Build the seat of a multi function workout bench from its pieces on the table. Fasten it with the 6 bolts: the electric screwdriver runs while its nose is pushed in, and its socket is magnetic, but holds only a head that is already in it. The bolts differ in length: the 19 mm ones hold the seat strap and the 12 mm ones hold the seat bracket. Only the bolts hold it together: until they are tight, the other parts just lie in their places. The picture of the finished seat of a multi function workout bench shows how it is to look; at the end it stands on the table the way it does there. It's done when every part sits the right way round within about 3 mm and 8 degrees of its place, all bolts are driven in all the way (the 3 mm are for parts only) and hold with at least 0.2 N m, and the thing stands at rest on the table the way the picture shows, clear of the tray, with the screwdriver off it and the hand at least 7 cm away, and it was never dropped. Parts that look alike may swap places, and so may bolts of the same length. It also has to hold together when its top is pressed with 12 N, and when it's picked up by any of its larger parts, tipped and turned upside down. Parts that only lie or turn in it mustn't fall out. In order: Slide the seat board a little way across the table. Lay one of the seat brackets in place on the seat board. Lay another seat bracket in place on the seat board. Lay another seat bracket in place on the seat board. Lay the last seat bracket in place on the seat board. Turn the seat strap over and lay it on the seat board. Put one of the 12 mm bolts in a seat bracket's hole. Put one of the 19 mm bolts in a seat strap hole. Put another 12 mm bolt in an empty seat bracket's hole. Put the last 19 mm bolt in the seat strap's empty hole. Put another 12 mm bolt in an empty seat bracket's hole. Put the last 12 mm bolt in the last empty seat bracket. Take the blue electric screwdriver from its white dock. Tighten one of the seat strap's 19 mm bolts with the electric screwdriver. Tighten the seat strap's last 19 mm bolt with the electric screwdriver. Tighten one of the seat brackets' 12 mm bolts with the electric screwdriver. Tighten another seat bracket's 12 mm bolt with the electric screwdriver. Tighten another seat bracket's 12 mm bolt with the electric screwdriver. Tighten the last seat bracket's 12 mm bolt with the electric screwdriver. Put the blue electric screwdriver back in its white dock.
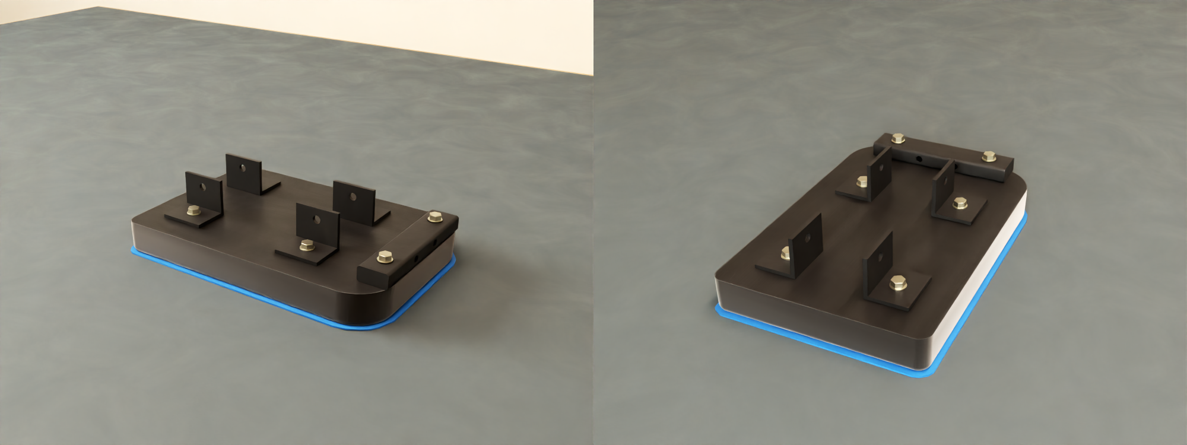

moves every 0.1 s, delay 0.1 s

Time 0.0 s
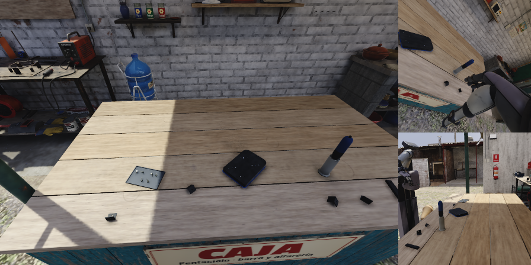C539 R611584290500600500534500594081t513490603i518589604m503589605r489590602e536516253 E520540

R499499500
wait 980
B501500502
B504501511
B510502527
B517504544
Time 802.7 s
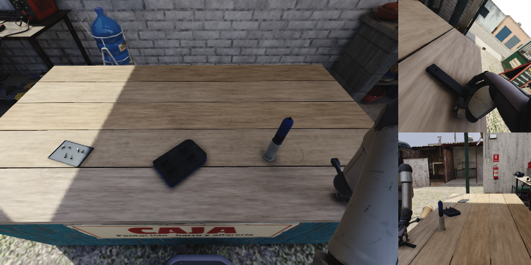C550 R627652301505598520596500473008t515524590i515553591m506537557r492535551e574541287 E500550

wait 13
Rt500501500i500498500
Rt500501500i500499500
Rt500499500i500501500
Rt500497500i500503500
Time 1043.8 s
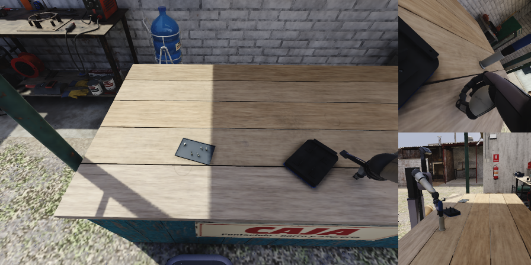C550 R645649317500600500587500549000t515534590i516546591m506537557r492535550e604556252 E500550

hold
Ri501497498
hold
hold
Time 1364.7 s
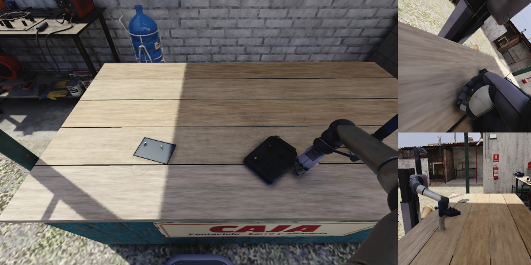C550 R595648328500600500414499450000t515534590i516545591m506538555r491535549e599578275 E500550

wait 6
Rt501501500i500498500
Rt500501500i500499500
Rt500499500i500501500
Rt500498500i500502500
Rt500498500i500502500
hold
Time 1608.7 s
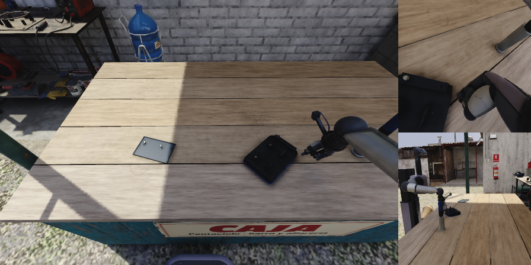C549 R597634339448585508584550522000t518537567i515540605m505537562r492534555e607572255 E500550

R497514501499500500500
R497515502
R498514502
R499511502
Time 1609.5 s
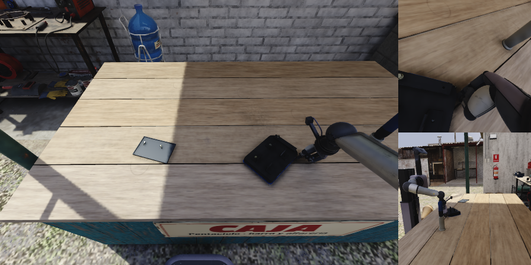C549 R596642340448585507584550521000t518537567i515540605m505537562r492534555e606572259 E500550

R501499504
R501499504
R501499504
R501499504
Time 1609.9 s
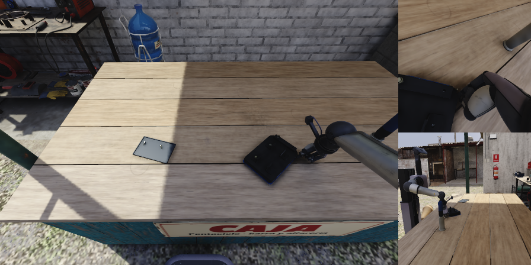C549 R597642342448585507584550521000t518537567i515540605m505537562r492534555e605572260 E500550

R500500504
R501500504
R501500504e499504503
R501500505
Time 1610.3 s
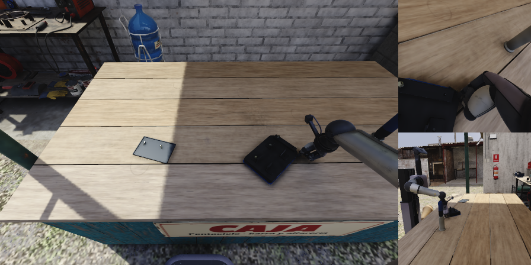C549 R597642343448585507584550521000t518537567i515540605m505537562r492534555e605572262 E500550

R499500504
R499500504
R499500504
R500501504
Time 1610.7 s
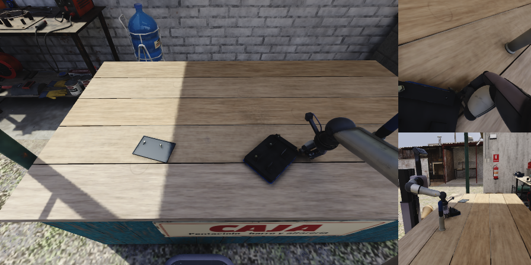C549 R597641345448585507584550521000t518537567i515540605m505537562r492534555e604572263 E500550

R500500504
R499500504
R500499506
R501499507
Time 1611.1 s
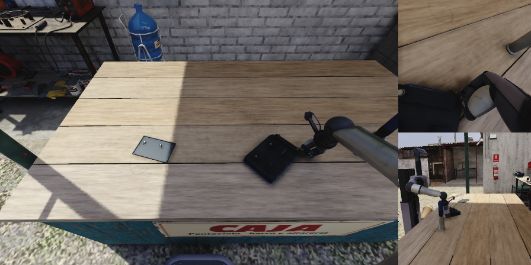C549 R597641346448585507584550521000t518537567i515540604m505537562r492534555e604572265 E500550

R502499508
R503499507
R504499507
R505499506
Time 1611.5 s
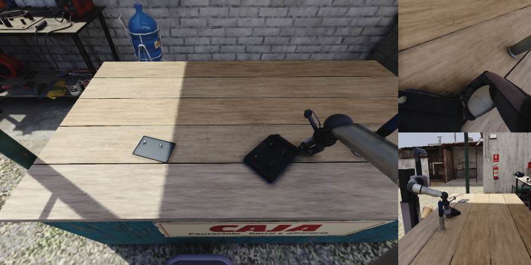C549 R598641348447585507584550521000t518537567i515540604m505537562r492534555e603572266 E500550

R505499506
R505499506
R505500507
R505500507
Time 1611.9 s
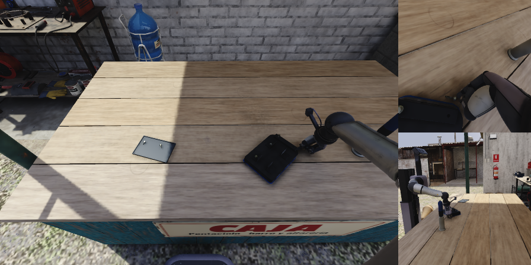C549 R600641351447585507584550521000t518537567i515540604m505537562r492534555e602572269 E500550

R505499507
R505497506
R504490504
R503483501
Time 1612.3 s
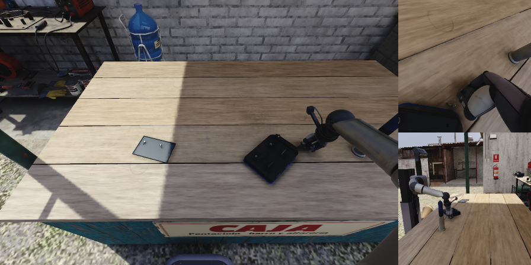C549 R603641353448585507584550521000t518537567i515540605m505537562r492534555e600572271 E500550

R500478499
R498478498
R498484498
R498491499
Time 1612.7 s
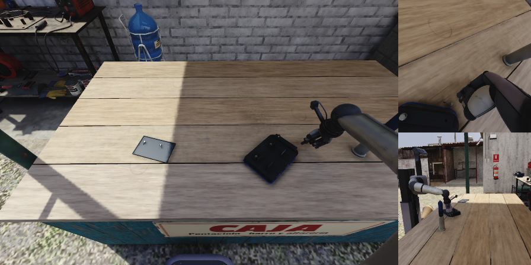C549 R603634353448585507584550521000t518537567i515540605m505537562r492534555e601570270 E500550

hold
hold
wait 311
R498499500501495498500
R497498500503486495500
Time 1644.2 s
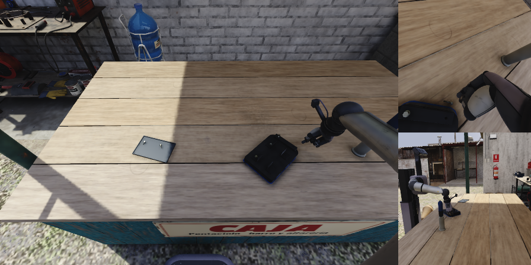C549 R602634353448585507584550521000t518537567i515540605m505537562r492534555e601570270 E500550

R495498500505476492500
R493498500508468490500
R491499499510462489500
R491499499512460489500
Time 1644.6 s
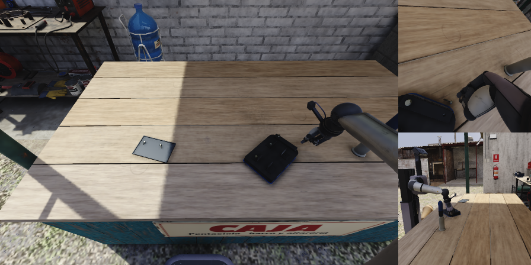C549 R601634353454589499579541546000t518537567i515540605m505537562r492534555e602570267 E500550

R491499499513459490500
R492498499515459491500
R492498499516458493500
R492498498516458495500
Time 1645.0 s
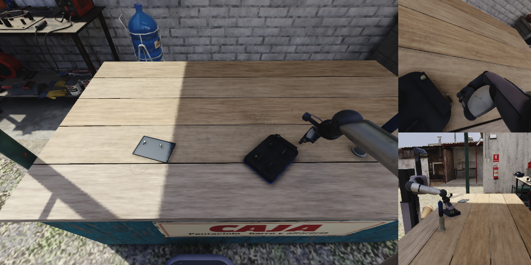C549 R599634353467594494552523582000t518537567i515540605m505537562r492534555e605571261 E500550

R493498498516459497500
R494498498516461499500
R495498499515465500500
R496498499513471501500
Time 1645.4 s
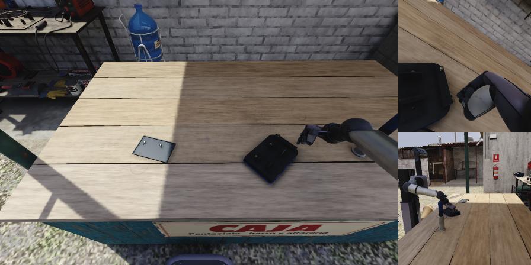C549 R597634352472596497509506599000t518537567i515540605m505537562r492534555e606573258 E500550

R496498499510477501500
R496499499507483502500
R497499498505487501500
R498499499503491501500
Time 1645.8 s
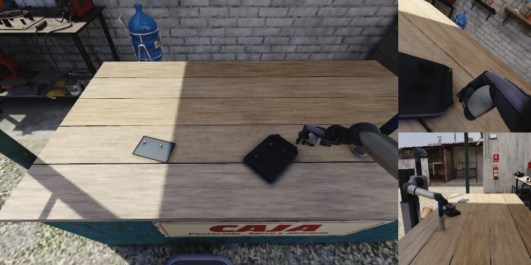C549 R596633352471596500484495599000t518537567i515540605m505537562r492534555e606574259 E500550

R499498499502493501500
R499499499501495501500
hold
R499499500501498500500
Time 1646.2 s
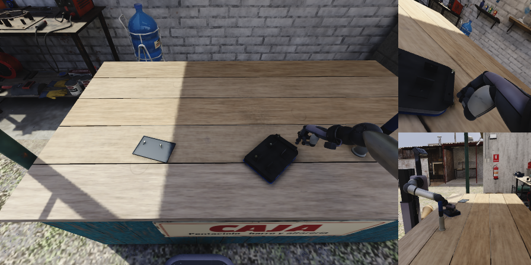C549 R596633352470595500476492597000t518537567i515540605m505537562r492534555e605574260 E500550

hold
R499499500
hold
hold
hold
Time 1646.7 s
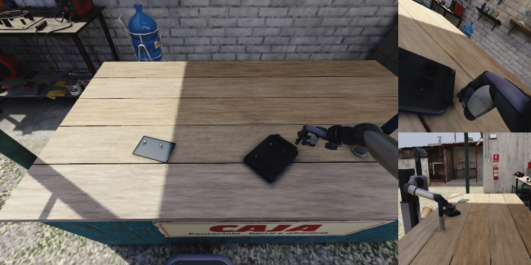C549 R596633352470595500475492596000t518537567i515540605m505537562r492534555e605574260 E500550

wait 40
R499502500
R498506500
R497510499
R497512498
R497513497
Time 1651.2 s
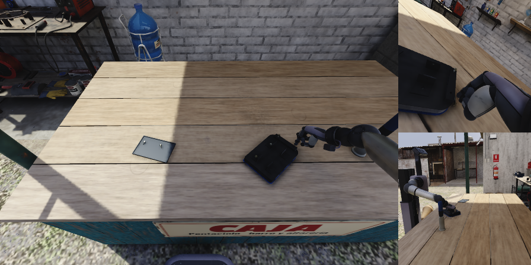C549 R596635352470595500475492596000t518537567i515540605m505537562r492534555e605575260 E500550

R497511498
R497509499
R498507500
R499506500
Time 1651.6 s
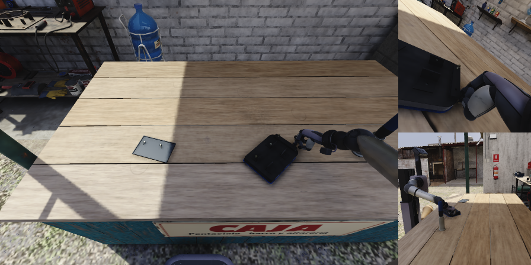C549 R595639352470595500475492596000t518537567i515540605m505537562r492534555e605576261 E500550

R499506500
R500504500
R502503501
R504501501
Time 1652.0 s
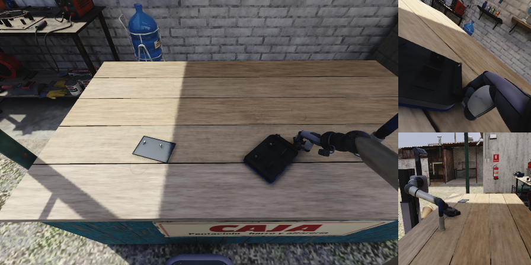C549 R595641352470595500475492596000t518537567i515540605m505537562r492534555e605576261 E500550

R505499501
R506499501
R507499501
R509499501
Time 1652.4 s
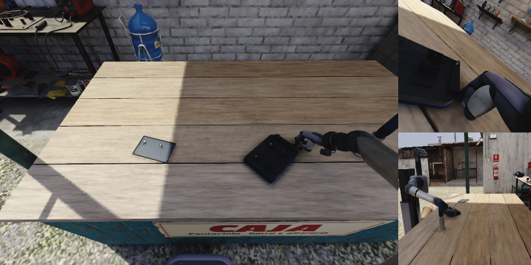C549 R597641352470595500475492596000t518537567i515540605m505537562r492534555e604576262 E500550

R509499501
R510499502
R509499502e498505504
R509499502
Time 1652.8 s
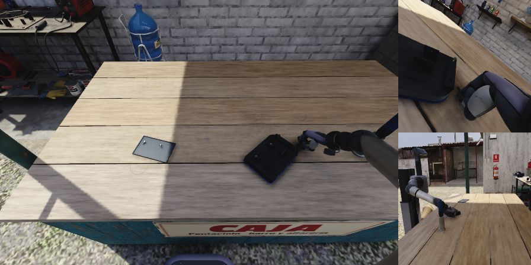C549 R600641353470595500475492596000t518537567i515540605m505537562r492534555e604577263 E500550

R509499502
R509499502
R509499502
R509499503
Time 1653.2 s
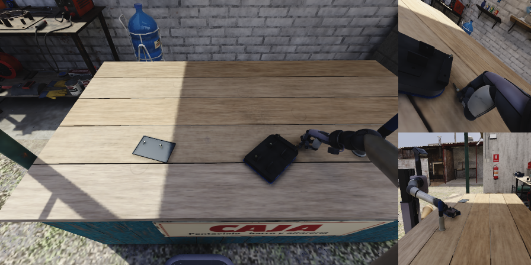C549 R604641354470595500475492596000t518537567i515540605m505537562r492534555e603578265 E500550

R508498503
R505494502
R500487500
R497481499
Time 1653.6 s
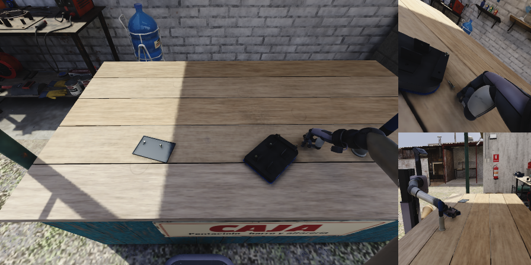C549 R606640355470595500475492596000t518537567i515540605m505537562r492534555e603578266 E500550

R496479498
R496483498
hold
R498495499
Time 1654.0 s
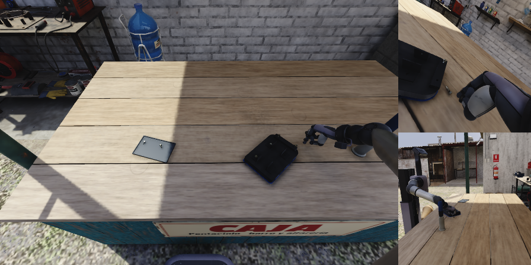C549 R605635354470595500475492596000t518537567i515540605m505537562r492534555e603576265 E500550

hold
hold
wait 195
Re499494503
Re499490504
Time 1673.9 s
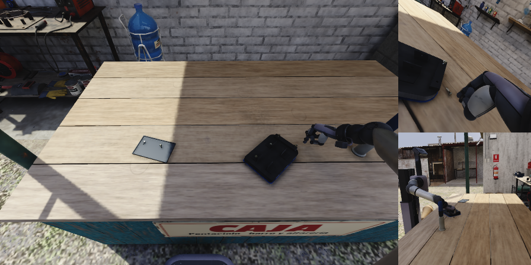C549 R605634354470595500475492596000t518537567i515540605m505537562r492534555e604576264 E500550

Re498486506
Re498487506
Re497486506
Re497486507
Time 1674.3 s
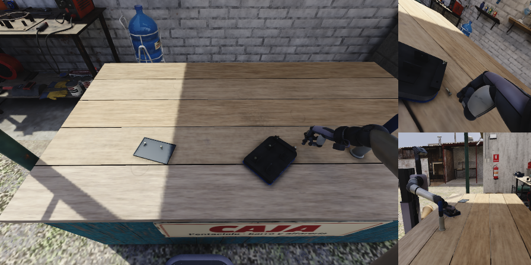C550 R605637354470595500474492596000t518537567i515540605m505537562r492534555e604574266 E500550

Re496486508
Re495486509
Re494485509
Re493485510
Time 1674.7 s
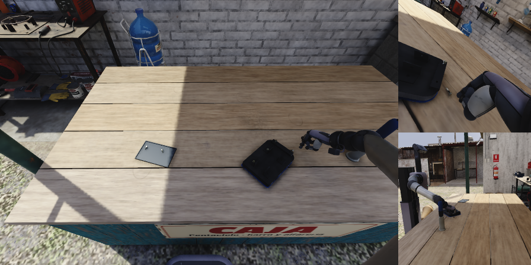C550 R605644350470595500474492596000t518537567i515540605m505537562r492534555e602576265 E500550

hold
hold
hold
hold
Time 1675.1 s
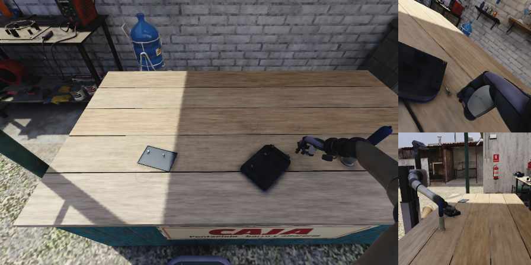C550 R603652353470595500473492596000t518537567i515540605m505537562r492534555e600581269 E500550

hold
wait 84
Rt500500501i500502501
Rt499500511i498512503
Rt498488529i498525503
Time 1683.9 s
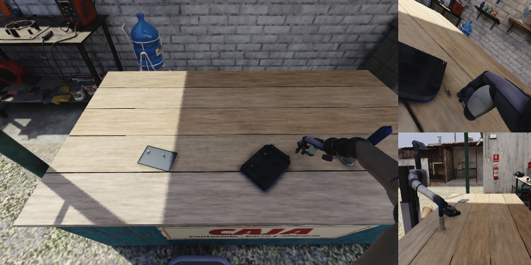C550 R603652353470595500473492596000t518537568i514542605m505537562r492534555e600581269 E500550

Rt496465535i499535501
Rt496456523i500533498
Rt497464507
Rt499483499i500516496
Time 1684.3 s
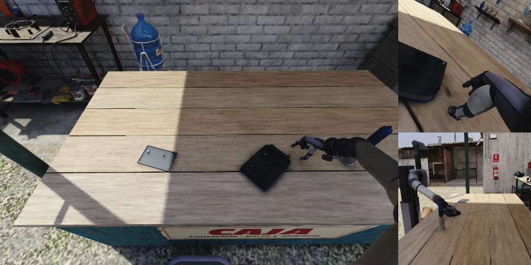C550 R603652353470595500473492596049t513497604i513581606m505537562r492534555e600581269 E500550

Rt500494499
Rt500497499
hold
hold
Rt500499500
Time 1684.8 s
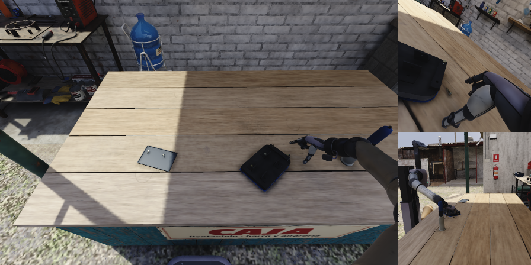C550 R603652353470595500473492596061t513489603i513588604m505537562r492534555e600581269 E500550

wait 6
Rt500502501i500499500
R498491500500501498500t500510500i499492500
R497480501500503496500t500514495i500488492
R493473502499506490500t500512494i500489490
R489473503498510483500i501491487
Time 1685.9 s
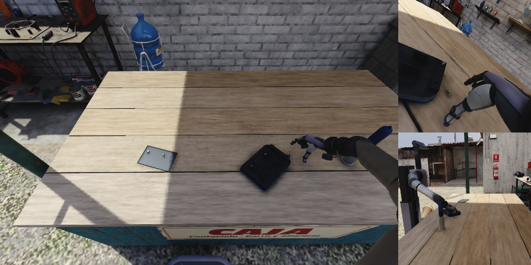C550 R603649353472596500475493596042t511501602i513575601m505537562r492534555e602578266 E500550

R487487504498512480500i501490493
R487507504499511481500i501490496
R490522503500508486500t499495489i501491499
R493527502500505491500t499500488
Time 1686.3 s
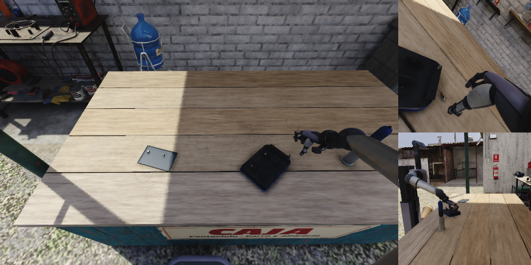C550 R600646354493600500486499599031t513507601i514563592m505537562r492534555e603571265 E500550

R496524501t500509491i500495500
R497519500499501497500t501511495i500495500
R498514500499501498500t501510497
R498510499t501510499
